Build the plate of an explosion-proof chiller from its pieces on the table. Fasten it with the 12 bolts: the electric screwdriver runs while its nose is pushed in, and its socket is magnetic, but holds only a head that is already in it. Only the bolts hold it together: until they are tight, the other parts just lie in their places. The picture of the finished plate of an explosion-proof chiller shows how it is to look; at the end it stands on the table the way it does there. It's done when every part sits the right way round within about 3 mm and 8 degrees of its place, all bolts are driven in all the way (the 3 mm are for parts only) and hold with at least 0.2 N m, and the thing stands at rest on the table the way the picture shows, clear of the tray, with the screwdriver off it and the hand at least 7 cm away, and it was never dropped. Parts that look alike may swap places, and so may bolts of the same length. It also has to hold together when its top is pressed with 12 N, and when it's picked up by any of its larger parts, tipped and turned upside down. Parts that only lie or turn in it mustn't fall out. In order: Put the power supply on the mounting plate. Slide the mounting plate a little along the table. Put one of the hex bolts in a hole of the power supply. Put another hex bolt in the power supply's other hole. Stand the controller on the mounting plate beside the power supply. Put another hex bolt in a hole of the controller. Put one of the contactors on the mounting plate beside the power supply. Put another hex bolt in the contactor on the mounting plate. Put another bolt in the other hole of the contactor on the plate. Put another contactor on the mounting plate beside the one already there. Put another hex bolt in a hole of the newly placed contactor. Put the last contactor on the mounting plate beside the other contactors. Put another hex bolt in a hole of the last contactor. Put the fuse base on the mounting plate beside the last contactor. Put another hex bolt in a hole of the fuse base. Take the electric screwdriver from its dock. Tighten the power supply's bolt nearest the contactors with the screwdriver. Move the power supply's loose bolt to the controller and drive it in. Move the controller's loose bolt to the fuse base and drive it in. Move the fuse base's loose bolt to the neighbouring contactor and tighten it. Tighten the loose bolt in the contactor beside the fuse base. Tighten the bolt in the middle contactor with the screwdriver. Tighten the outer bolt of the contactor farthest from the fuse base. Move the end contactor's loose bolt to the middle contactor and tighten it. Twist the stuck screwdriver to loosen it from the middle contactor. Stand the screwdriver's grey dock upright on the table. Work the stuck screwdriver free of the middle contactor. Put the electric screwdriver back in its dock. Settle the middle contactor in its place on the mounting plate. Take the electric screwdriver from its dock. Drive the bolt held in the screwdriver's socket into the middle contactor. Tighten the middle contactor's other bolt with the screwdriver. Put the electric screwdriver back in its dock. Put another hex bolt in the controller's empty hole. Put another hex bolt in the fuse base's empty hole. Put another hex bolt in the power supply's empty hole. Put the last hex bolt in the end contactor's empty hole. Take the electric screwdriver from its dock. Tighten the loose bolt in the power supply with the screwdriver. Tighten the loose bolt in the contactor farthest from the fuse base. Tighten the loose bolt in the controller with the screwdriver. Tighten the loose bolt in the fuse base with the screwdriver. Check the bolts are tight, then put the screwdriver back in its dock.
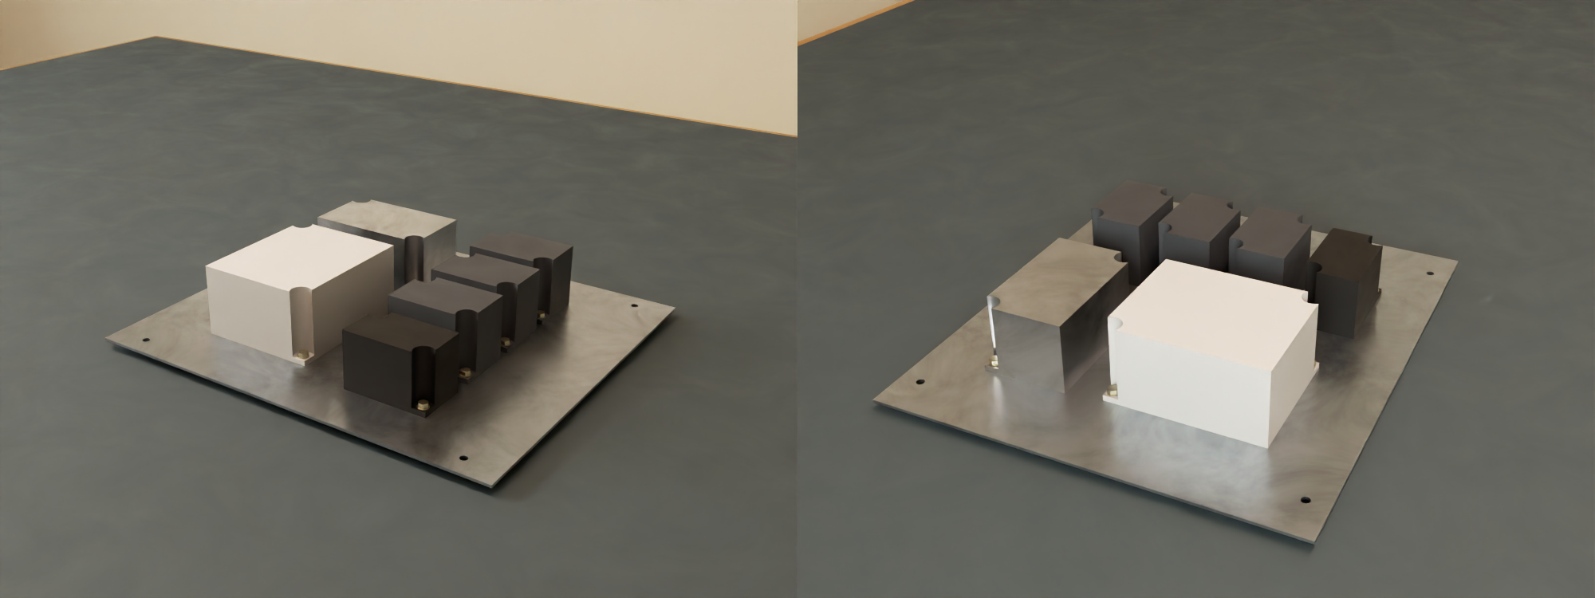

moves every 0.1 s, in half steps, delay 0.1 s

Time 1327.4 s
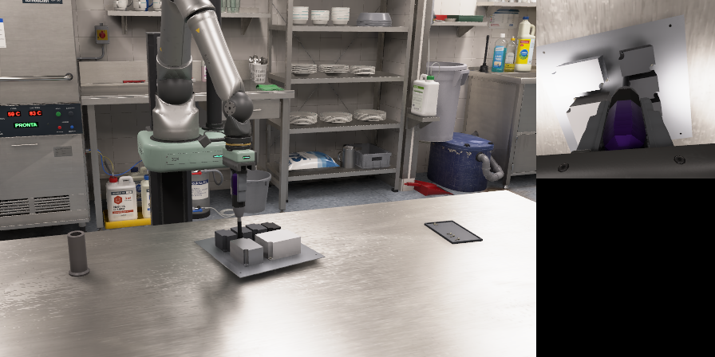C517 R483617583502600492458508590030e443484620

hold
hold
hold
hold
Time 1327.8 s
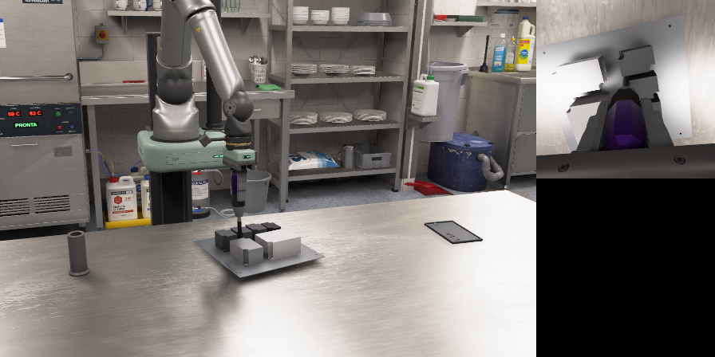C517 R483617583502600491458509590031e444484621

hold
hold
hold
hold
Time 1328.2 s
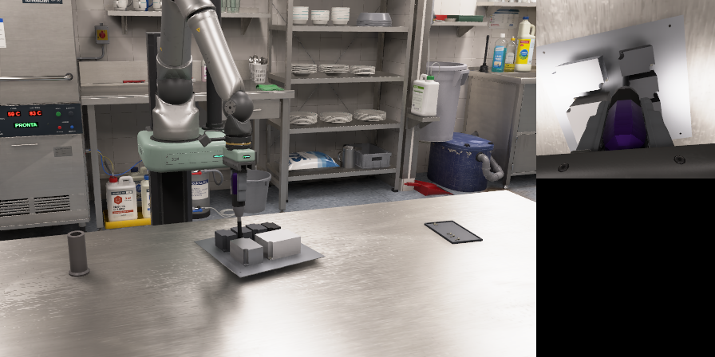C517 R483617583502600492458509590030e444484621

hold
hold
hold
hold
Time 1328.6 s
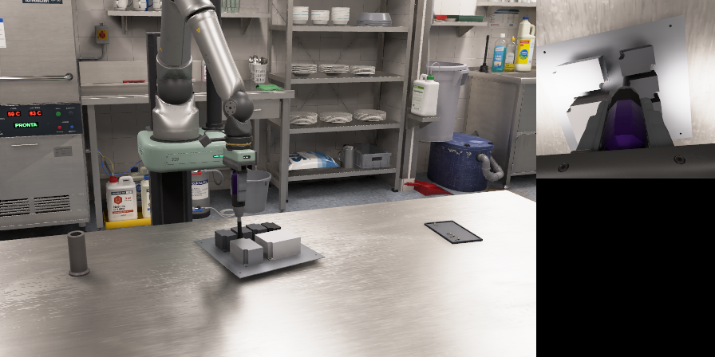C517 R483617583502600491458509590031e444484621

R503498497
hold
hold
hold
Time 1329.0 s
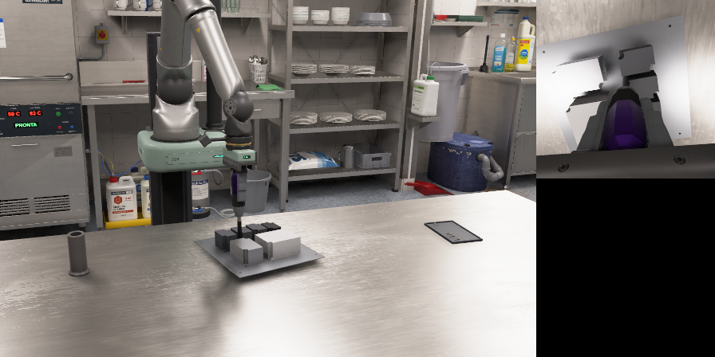C517 R483617583502600492458508590031e443484620

hold
R503500497
R504500502489500496500
R501498504486500496500
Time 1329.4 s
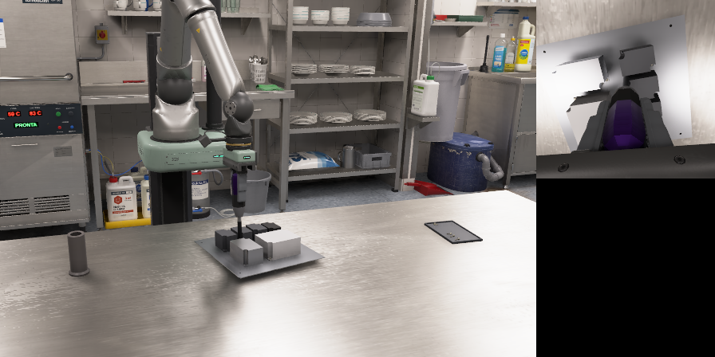C517 R483617583502600492458508590030e443485620

R503500503485500497500
R503500503
hold
R504500499489500496500
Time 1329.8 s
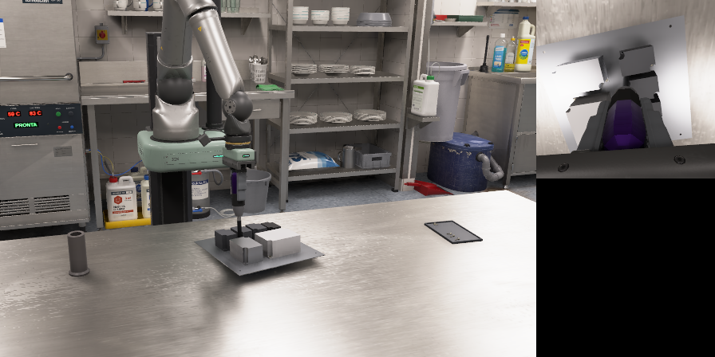C517 R483617584503599489458511590031e445483622

hold
R506500500
hold
hold
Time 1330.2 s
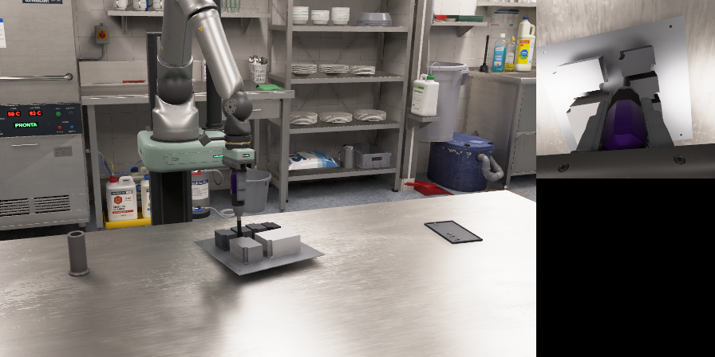C517 R483617584503599488458512590031e445483623

hold
hold
hold
hold
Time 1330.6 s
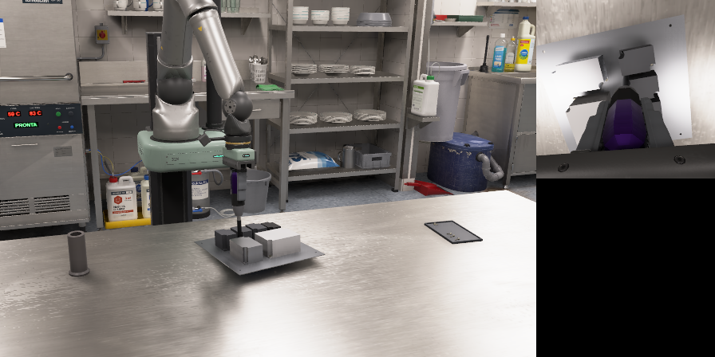C517 R483617584503599489458512590031e445483622

hold
hold
hold
hold
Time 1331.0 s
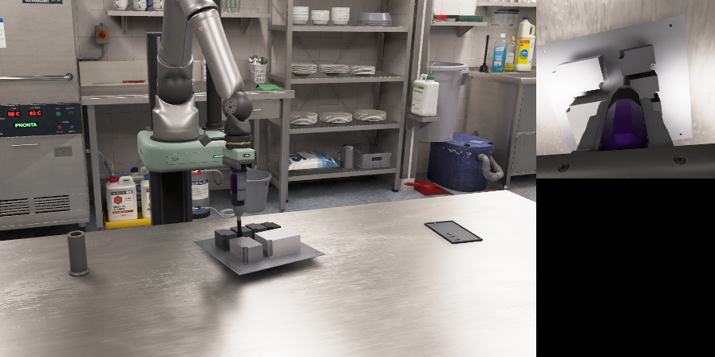C517 R483617584503599489458511590031e445483623

R503500497
hold
R503500497
R503498500487500498500
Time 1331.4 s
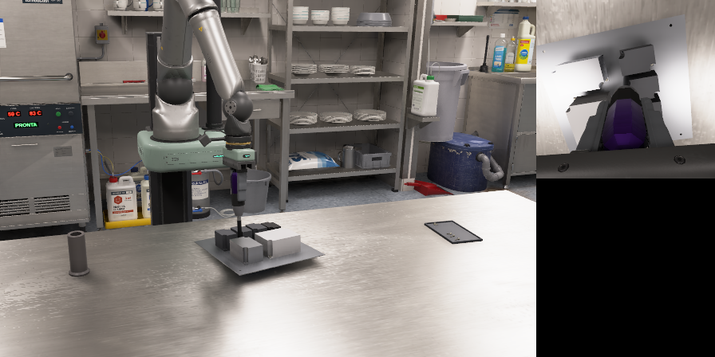C517 R483617584503599489458511590031e445483622

R501500502
R503500503486500496500
R503500503485500497500
R504502502487500498500
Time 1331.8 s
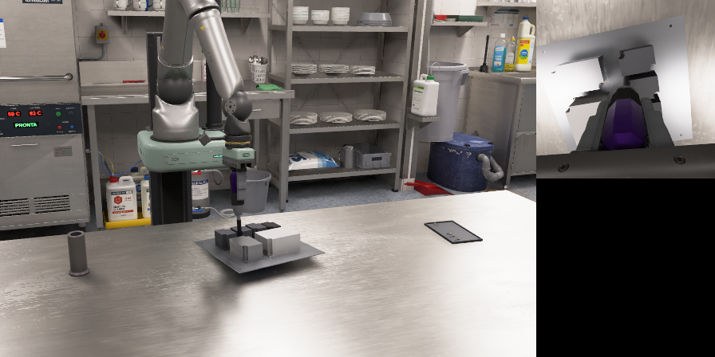C517 R483617585503599486458514590031e446482624

hold
hold
hold
R503500500
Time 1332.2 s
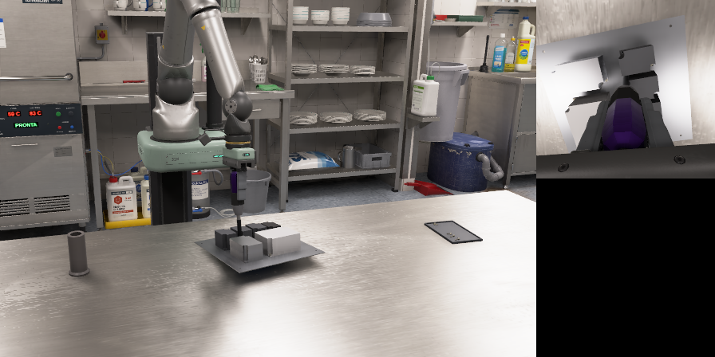C517 R483617585503599486458514590031e447482624

hold
hold
hold
R502502499489500496500
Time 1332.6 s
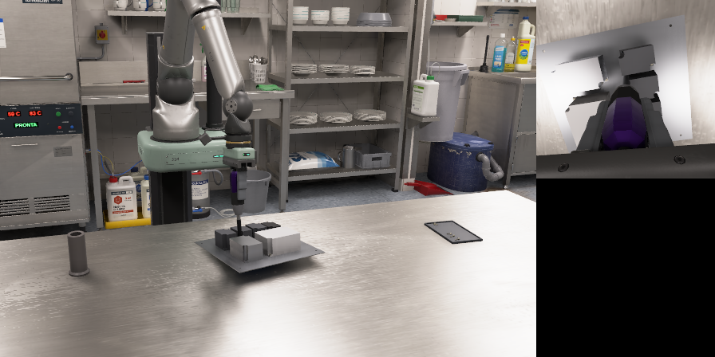C517 R483617585503599486458514590031e447482625

hold
hold
hold
hold
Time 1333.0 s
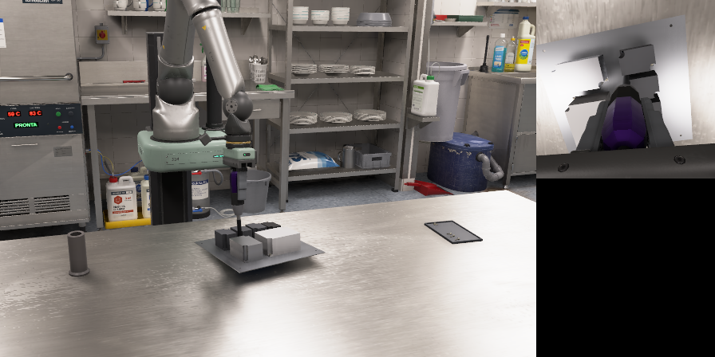C517 R483617585503599486457514589031e447482624

hold
hold
hold
R500502500487500498500
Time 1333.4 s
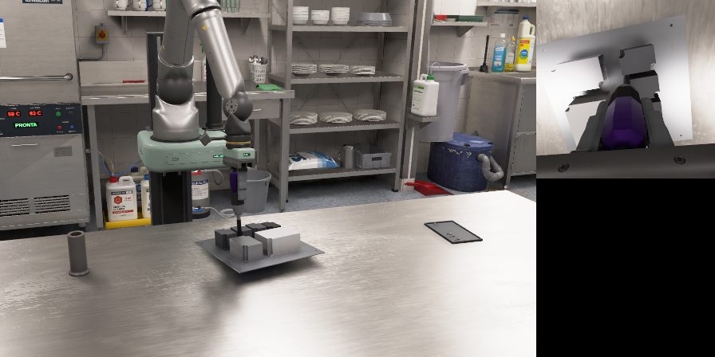C517 R483617585503599486458514589031e447482625

R500500503486500496500
R500498506485502497500
R500500506485502497500
hold
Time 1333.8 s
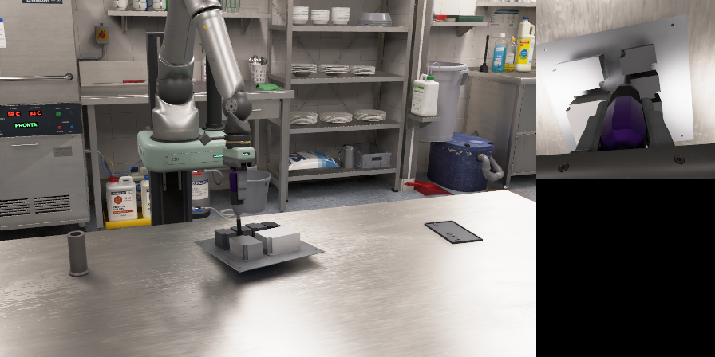C517 R483617586504598483458517589032e448482626

hold
hold
hold
hold
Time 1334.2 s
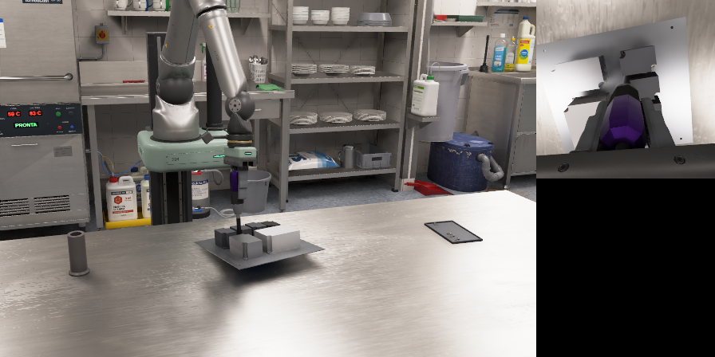C517 R483617586501598482456517588032e451481628

hold
hold
hold
hold
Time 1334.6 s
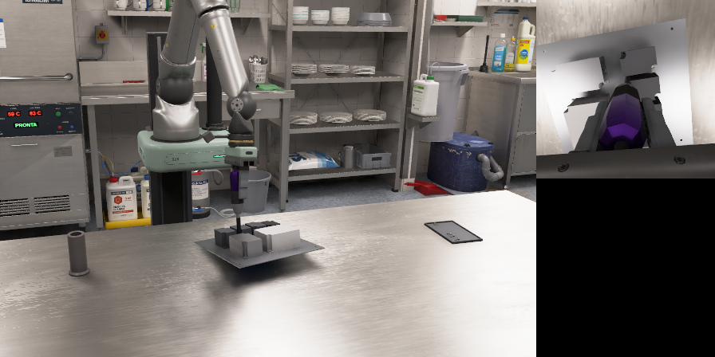C517 R483617586501598481456518588033e452481628

hold
hold
hold
hold
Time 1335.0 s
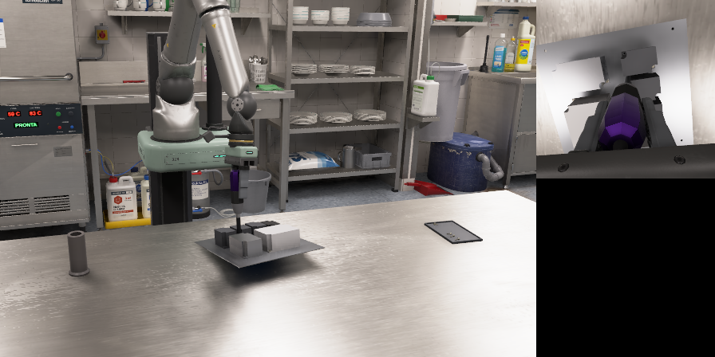C517 R483617586500598481456517588034e453481629

hold
hold
R497504497495502488500
R498502494
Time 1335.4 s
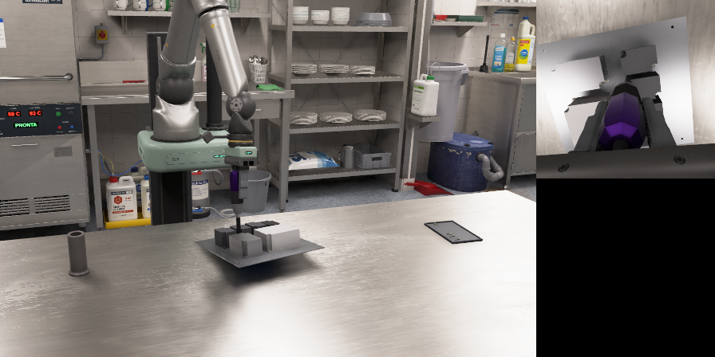C517 R483617586501598481457517589034e452481628

R494502492495500491500
R494500492495500491500
R492502491494502492500
R494502492494500492500
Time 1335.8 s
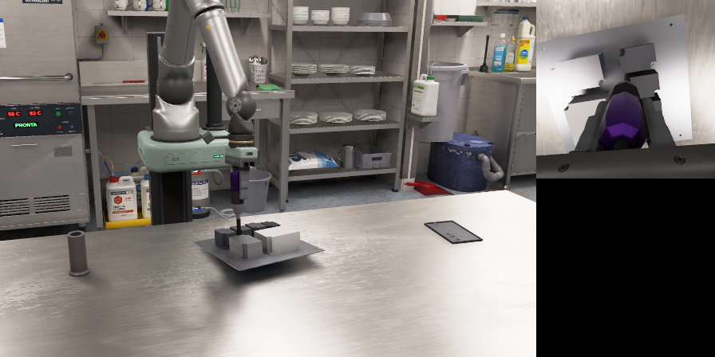C517 R484617586501599485457514589033e449482626

R494500492494500492500
hold
hold
hold
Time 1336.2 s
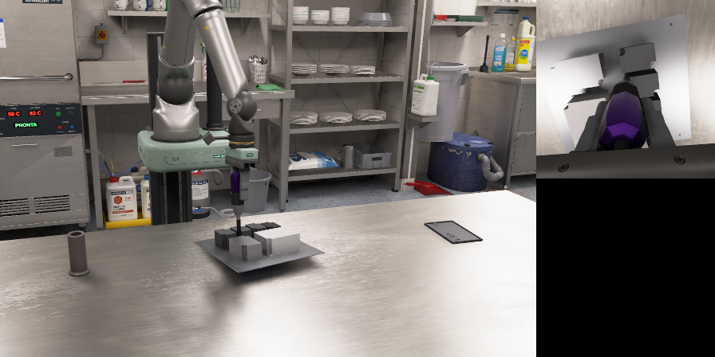C517 R484617585501599487457512589032e448483624

hold
hold
hold
hold
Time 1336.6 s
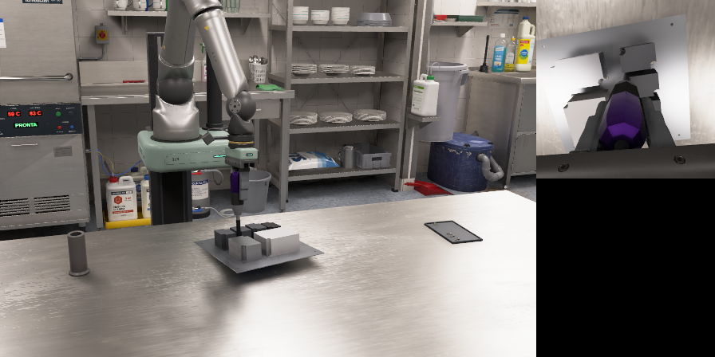C517 R484617585501599486457513589032e448483624

R492500496491502492530
hold
hold
hold
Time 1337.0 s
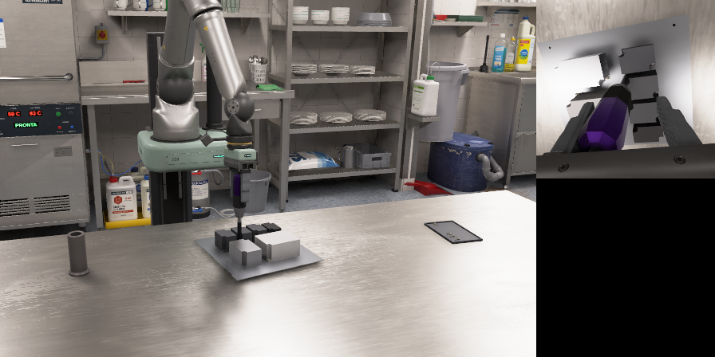C517 R483618584503599485458515589064e448483624

hold
hold
hold
hold
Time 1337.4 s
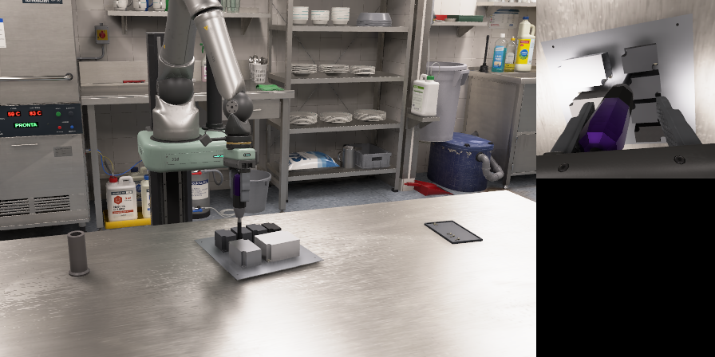C517 R483617584504599483458517589063e449482625

hold
hold
hold
hold
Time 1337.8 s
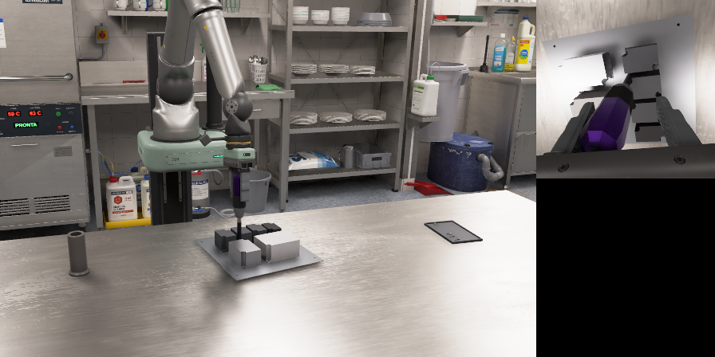C517 R483617584504598483458517589064e449482625

hold
hold
hold
hold
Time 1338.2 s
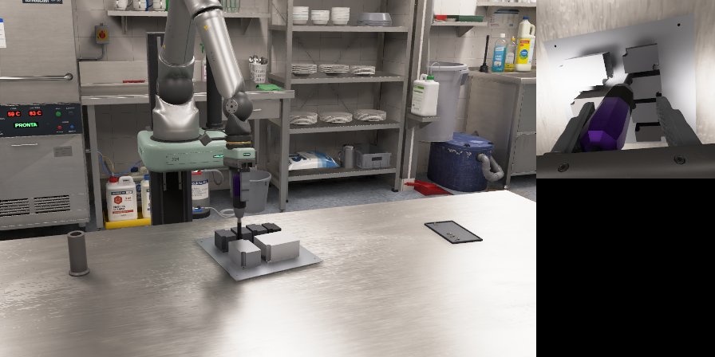C517 R483617584504598483458517589063e449482625

hold
hold
hold
hold
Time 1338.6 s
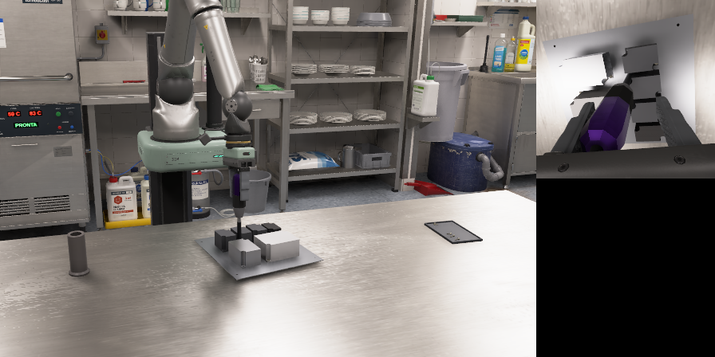C517 R483617584504598483458518589063e449482626

hold
hold
hold
hold
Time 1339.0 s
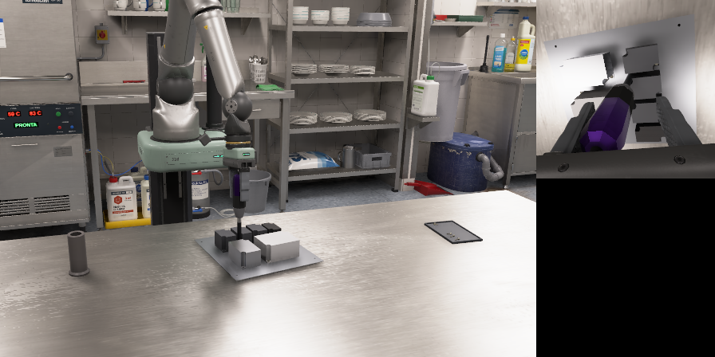C517 R483617584504598483458518589064e449482626

hold
hold
hold
hold
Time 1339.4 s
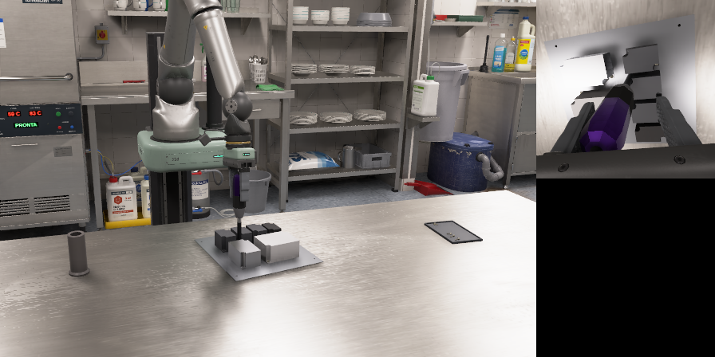C517 R483617584504598483458517589064e448482625

hold
hold
hold
hold
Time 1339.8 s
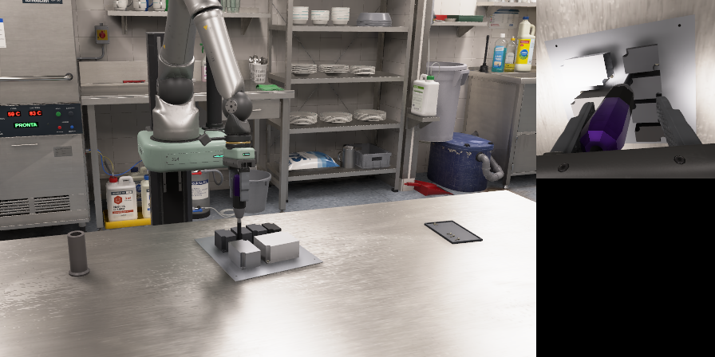C517 R483617584504598483458517589064e448482626

hold
hold
hold
hold
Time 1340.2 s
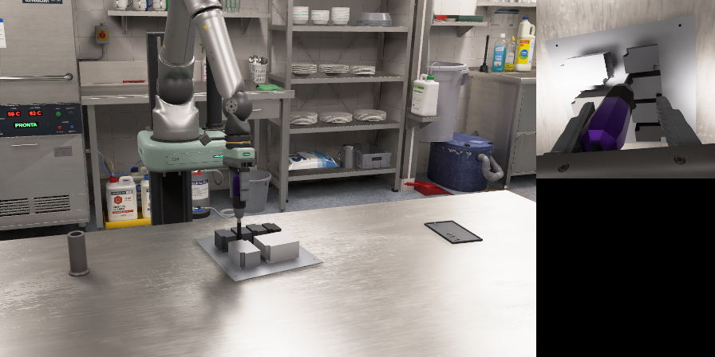C517 R483617584504598483458517589064e448482626

hold
hold
hold
hold
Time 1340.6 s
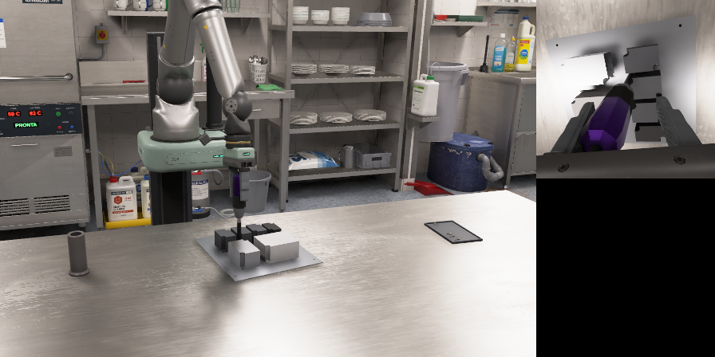C517 R483617584504598483458517589063e448482626

hold
hold
hold
hold
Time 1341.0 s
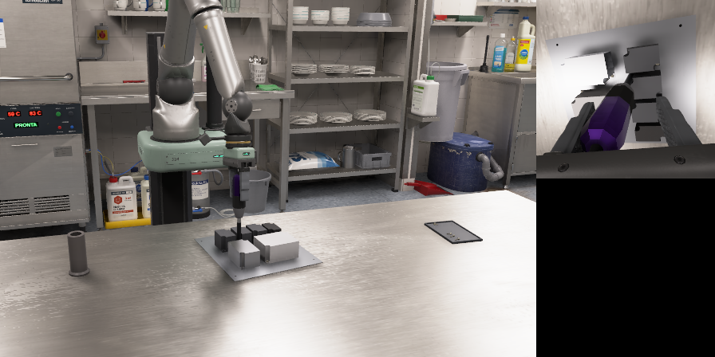C517 R483617584504598483458517589063e449482626

hold
hold
hold
hold
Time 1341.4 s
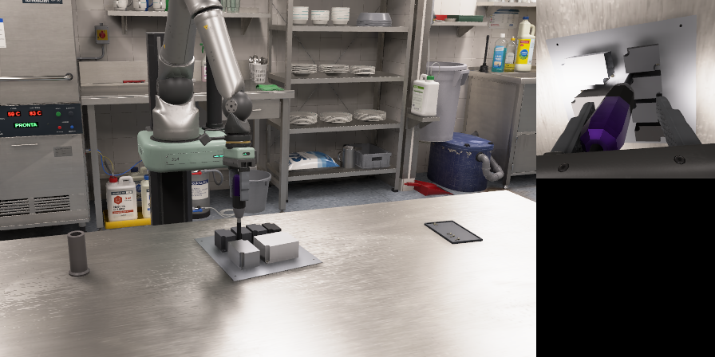C517 R483617584504598483458518589063e449482626

hold
hold
hold
hold
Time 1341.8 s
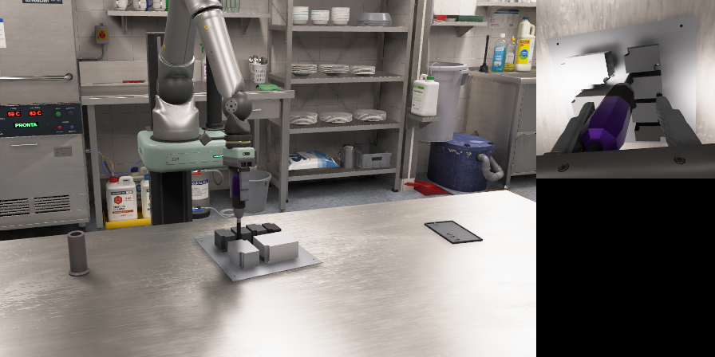C517 R483617584504598483458518589063e449482626

hold
hold
hold
hold
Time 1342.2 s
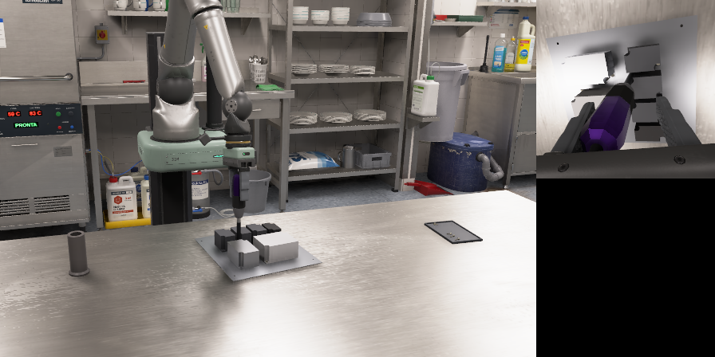C517 R483617584504598483458518589063e449482626

hold
hold
hold
hold
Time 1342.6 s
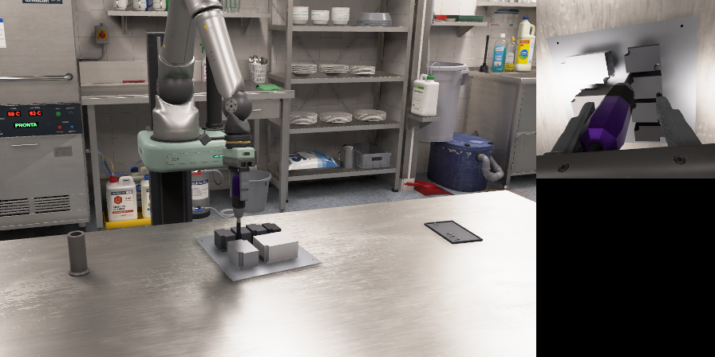C517 R483617584504598483458518589063e449482626

R500500503500500500527
hold
R498500501
hold
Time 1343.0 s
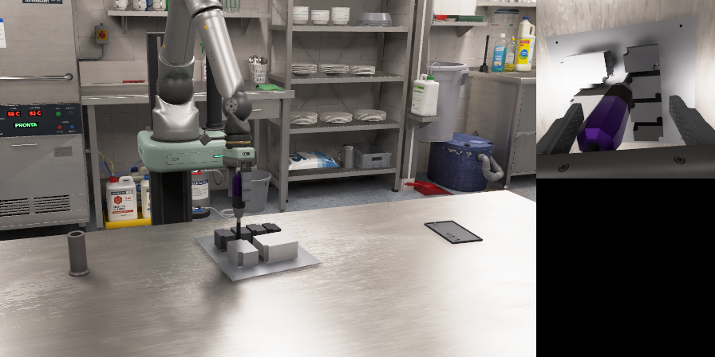C517 R483617585504598483458517589090e449482626

hold
hold
hold
hold
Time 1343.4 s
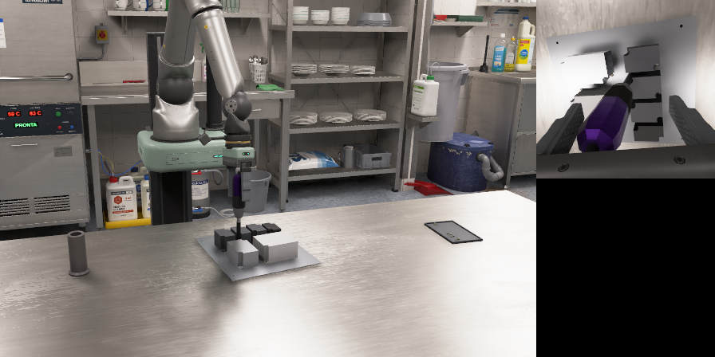C517 R483617585504598483458518589090e449482626

hold
hold
hold
hold
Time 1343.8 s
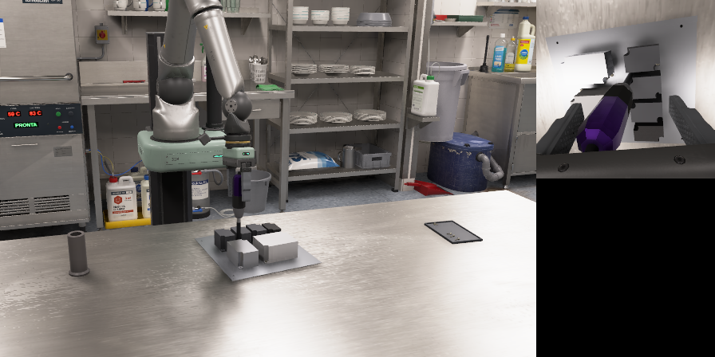C517 R483617585504598483458518589090e449482626

hold
hold
hold
hold
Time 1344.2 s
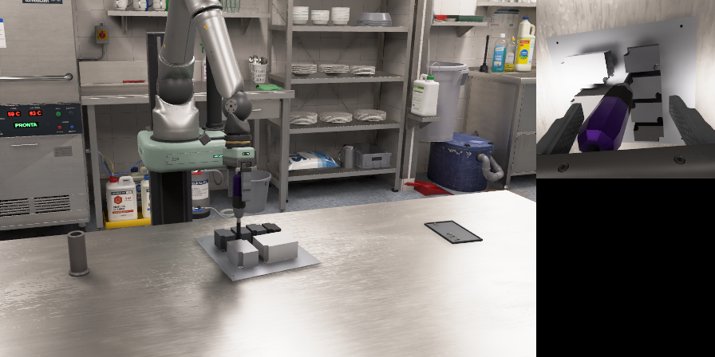C517 R483617585504598483458518589090e449482626

hold
hold
hold
hold
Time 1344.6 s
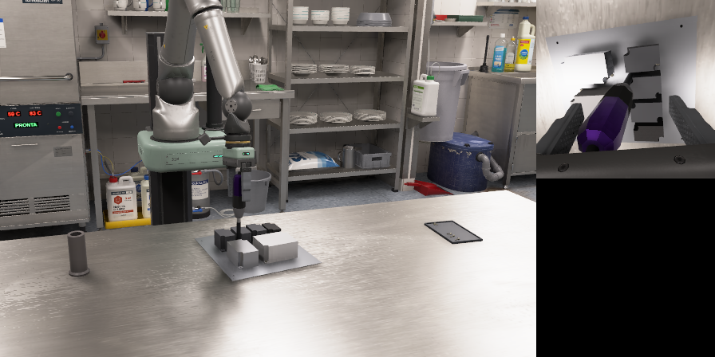C517 R483617585504598483458518589090e449482626

hold
hold
hold
hold
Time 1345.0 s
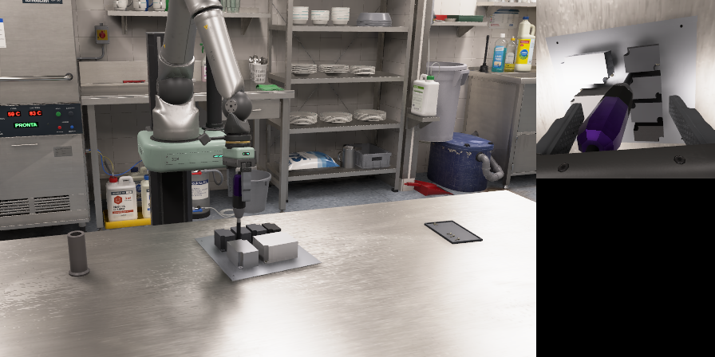C517 R483617585504598483458518589090e449482626

hold
hold
hold
hold
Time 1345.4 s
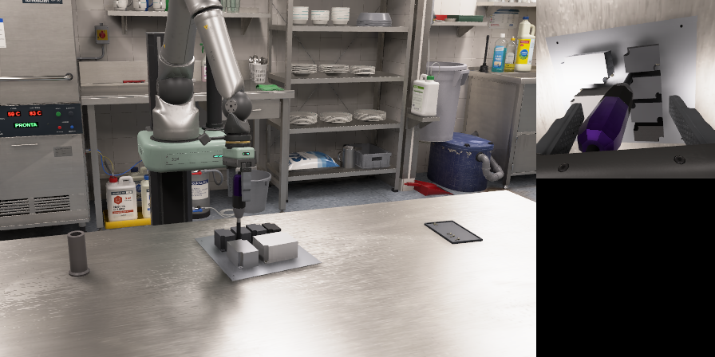C517 R483617585504598483458518589090e449482626

hold
hold
hold
hold
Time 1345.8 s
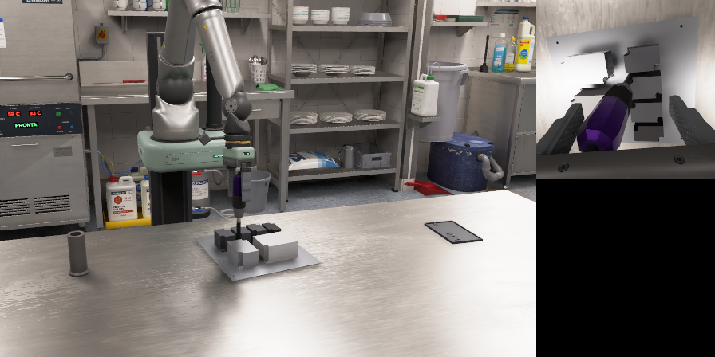C517 R483617585504598483458518589090e449482626

hold
hold
hold
hold
